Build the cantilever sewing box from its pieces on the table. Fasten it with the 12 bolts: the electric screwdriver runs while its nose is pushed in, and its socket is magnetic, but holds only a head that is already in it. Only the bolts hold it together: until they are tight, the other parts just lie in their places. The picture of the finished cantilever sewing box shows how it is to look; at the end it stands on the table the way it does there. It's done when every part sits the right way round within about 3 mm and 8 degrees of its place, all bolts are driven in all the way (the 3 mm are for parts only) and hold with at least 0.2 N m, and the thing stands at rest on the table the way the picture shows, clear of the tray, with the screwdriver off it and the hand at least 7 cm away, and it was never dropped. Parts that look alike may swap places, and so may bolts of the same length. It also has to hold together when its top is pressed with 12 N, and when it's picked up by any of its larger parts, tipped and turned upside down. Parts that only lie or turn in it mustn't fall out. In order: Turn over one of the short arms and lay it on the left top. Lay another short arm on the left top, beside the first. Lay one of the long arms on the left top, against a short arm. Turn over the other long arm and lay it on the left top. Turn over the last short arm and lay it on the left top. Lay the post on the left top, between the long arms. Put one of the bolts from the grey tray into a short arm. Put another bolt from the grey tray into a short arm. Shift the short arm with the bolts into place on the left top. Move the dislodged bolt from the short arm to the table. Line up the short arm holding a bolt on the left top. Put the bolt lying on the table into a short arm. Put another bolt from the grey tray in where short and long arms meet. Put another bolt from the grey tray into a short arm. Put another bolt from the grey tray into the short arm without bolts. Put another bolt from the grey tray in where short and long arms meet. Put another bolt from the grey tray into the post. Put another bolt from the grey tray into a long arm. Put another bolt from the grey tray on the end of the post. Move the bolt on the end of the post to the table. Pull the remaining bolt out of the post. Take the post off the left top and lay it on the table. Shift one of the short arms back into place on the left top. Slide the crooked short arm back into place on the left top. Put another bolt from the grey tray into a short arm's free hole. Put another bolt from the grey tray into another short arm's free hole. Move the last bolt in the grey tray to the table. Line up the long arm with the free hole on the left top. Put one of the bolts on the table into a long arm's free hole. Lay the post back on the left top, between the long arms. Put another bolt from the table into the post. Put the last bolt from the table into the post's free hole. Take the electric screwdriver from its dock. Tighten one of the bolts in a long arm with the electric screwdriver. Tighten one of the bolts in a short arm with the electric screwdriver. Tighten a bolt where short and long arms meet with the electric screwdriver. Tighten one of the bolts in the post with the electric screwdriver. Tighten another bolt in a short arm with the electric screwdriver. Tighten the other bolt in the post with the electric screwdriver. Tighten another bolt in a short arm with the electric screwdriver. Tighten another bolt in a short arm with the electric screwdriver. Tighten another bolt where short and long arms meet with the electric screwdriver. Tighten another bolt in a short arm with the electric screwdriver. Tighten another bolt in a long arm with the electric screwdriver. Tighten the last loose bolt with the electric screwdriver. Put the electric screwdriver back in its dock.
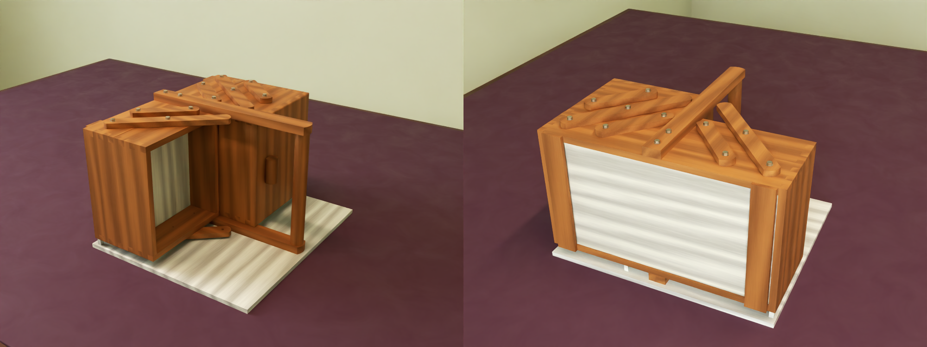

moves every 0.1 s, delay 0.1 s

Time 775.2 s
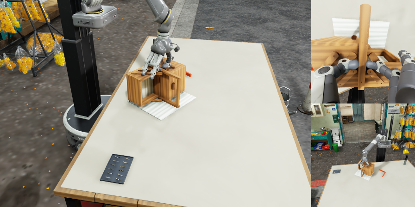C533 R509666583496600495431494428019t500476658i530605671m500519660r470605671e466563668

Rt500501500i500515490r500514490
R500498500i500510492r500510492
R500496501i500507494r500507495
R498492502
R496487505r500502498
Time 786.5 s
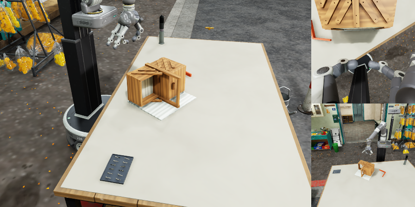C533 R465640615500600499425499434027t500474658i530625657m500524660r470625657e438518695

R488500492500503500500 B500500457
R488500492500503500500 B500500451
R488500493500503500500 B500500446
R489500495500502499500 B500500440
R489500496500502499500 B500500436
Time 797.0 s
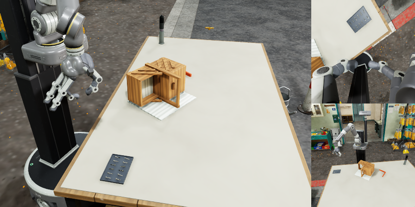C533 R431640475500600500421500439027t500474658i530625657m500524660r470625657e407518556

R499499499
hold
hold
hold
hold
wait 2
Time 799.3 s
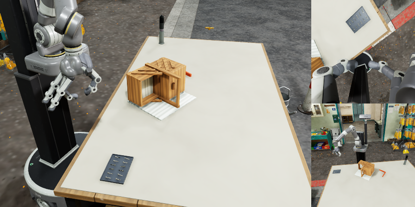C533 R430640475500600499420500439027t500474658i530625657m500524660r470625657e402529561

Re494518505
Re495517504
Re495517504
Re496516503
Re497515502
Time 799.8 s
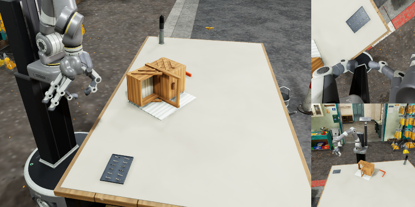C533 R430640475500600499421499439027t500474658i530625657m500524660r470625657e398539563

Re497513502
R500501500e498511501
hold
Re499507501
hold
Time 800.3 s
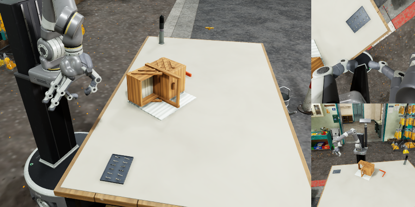C533 R431640475500600499421500439027t500474658i530625657m500524660r470625657e397545565

hold
hold
hold
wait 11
R500499500
R500497500
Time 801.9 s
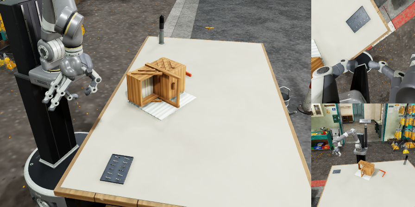C533 R430640475500600500421500439027t500474658i530625657m500524660r470625657e396546565

R500496499500499500500
R502498497500498500500
R504505495500496500500t500507500m500493500
R508516493500493500500t500501500m500499500
R511527490500489500500t500502499i500496504m500496498r500495504
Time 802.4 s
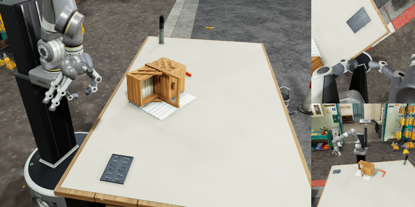C533 R431640474500600500423500436025t500475658i530625657m500523660r470625657e397547564

R513537487500487500500t500502499i500494505m500497498r500493506
R514543484500486500500i500493506r500493506
R514546484499485499500i500492506r500492506
R513546485499485499500i500492506r500492506
R512545486499485499500t500501500i500492506m500499500r500492505
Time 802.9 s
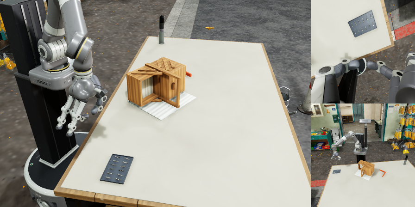C533 R439660466500600500441500419017t500478657i530618662m500518658r470617663e408555553

R513545485499486499500t500501500i500492505m500499500r500493505
R515546484499486499500t500502500i500493505m500498500r500494504
R516544483499486499500i500495503r500496503
R514539486499487499500t500502500
R511531489498489499500t500502500m500499500
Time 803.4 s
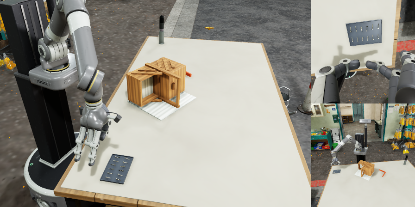C533 R447686458500600501466501406013t500480657i530607670m500516658r470607670e417568538

R507521493498492499500m500499500
R504513496499496500500m500498500
R502506498t500502499r500500499
R501503500
Rt500502500m500499500r500499500
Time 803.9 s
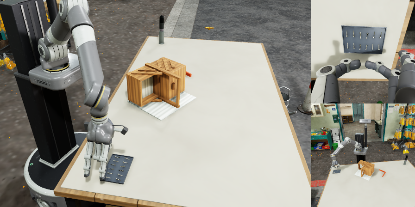C533 R450697454500600500478500402010t500482657i530606671m500515658r470606671e421575533

Rm500499500
Rt500501500m500499500
R500500500500499500500t500501500m500498500
Rt500501500
hold
Rt500502500m500499500
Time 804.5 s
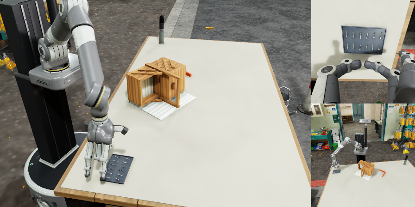C533 R451697454500600499479499402005t500484657i530606671m500512658r470605671e421575533

Rm500499500
Rm500499500
Rt500499501i500516489m500502502r500516489
Rt500499501
Ri500515488r500515489
Ri500508493r500509493
hold
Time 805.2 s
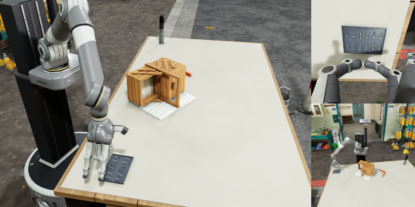C533 R451697454500600499479499402005t500485658i530620661m500513660r470619661e421575533

hold
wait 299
R499499501
R500498501
R500497500
R502496500500502500500
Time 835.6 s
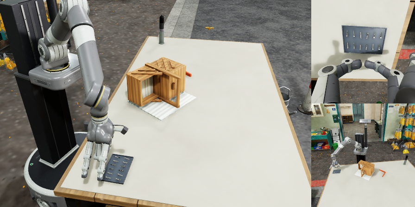C533 R450697454500600499479499402006t500485658i530625657m500513660r470625657e420574533

R505495500500503502500
R510498500500505504500
R516504500500508506500
R521509499501511507500
R524513499501513509500
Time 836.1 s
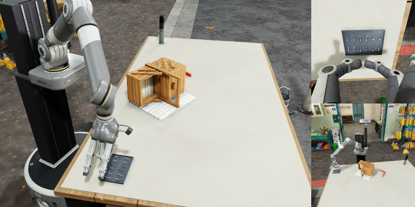C533 R455696454495600500470498404006t500485658i530625657m500513660r470625657e425578534

R524516498501513509500
R524518499502512508500
R519517499502509507500
R514515500501506504500
R508512500501504502500
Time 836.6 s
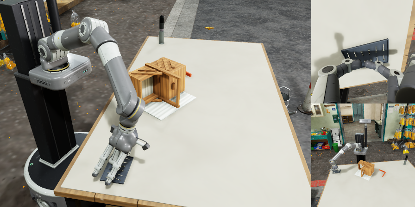C533 R467704453479598506450495414006t500485658i530625657m500513660r470625657e438598530

R503508499
R501505499
hold
R500500500
hold
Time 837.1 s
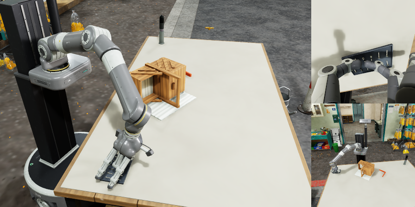C533 R469708453478597508447495415006t500485658i530625657m500513660r470625657e440604528

hold
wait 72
R500502500
R500504499500501500500
R499505498
R499505499
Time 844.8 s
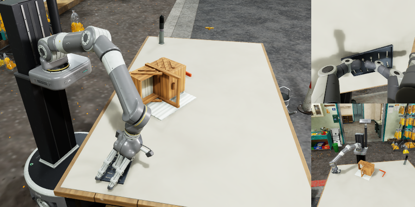C533 R469709453478597508446495416006t500485658i530625657m500513660r470625657e440605528

R500504500
R500503500
R500503500
R500503500
R500503500
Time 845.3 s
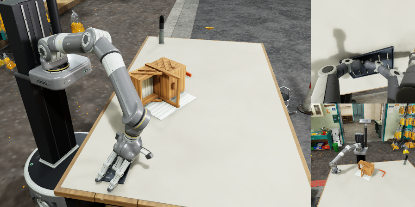C533 R469712453478597508446495416006t500485658i530625657m500513660r470625657e440606527

R500502500
R500503500
R500504500
R500500500t500499501
hold
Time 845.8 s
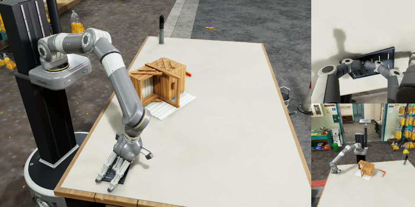C533 R469712453478597508446495416005t500485657i530625657m500513660r470625657e440606527

hold
Rt500499501
hold
hold
hold
Rt500498501
Rt500498502
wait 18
Rt500503501m500496500
Rt500504500m500495500
Rt500505500m500495500
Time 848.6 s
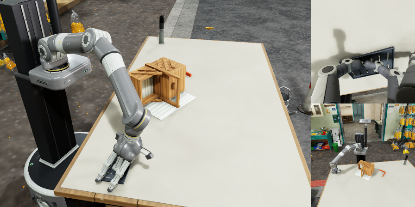C533 R469712453478597508446495416005t500485658i530625657m500513660r470625657e440606527

Rt500504500m500496500
Rt500500499i500500501m500498499
Ri500496503r500497502
Ri500494505r500496503
R500499500i500496504r500495504
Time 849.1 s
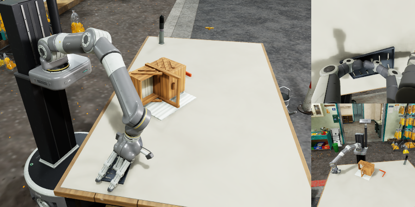C533 R469712453478597508446495416000t500487658i530625657m500510660r470624658e440606527

R500497500i500501499r500495504
R500496500r500495504
R500494500i500502498
R500492500
R500491500
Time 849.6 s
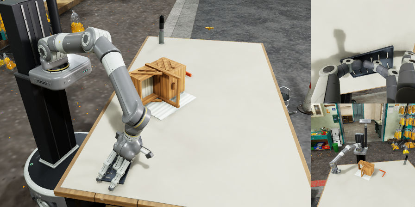C533 R469710453478597508446495416000t500487658i530616664m500510660r470617663e440605528

Rr500499501
R500498500
hold
hold
hold
hold
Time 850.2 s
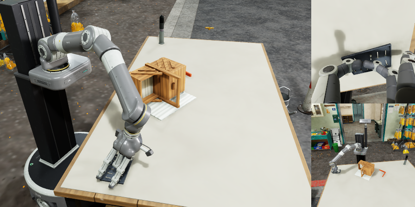C533 R469708453478597508446495416000t500487658i530615666m500510660r470616664e440604528

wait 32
R500498500
R501496500
R504493501500498500500
R508491503499495500500
R514491505498492500500
R520493507498488501500
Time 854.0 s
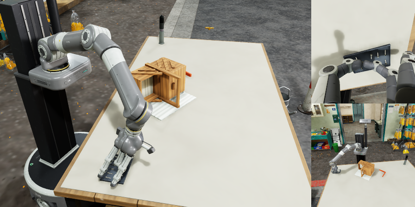C533 R471705453478597507449494414000t500487658i530615666m500510660r470616664e440603529

R526497509498485501500
R530501510497483501500
R530505510497483501500
R529508510497485500500
R525510509498488500500
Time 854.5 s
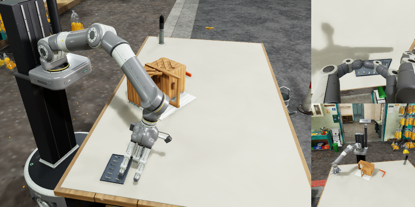C533 R485704458476597496476490404000t500487658i530615666m500510660r470616664e445604535

R519510507498491500500
R514511504499494499500
R510509501
R506507500
R505504500
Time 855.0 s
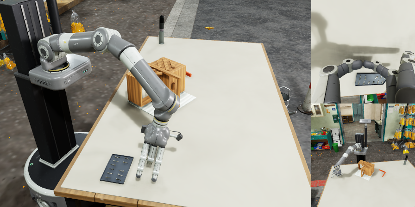C533 R496709461477597490491487401000t500487658i530615666m500510660r470616664e449609538

R503502500
R501501500
hold
hold
hold
hold
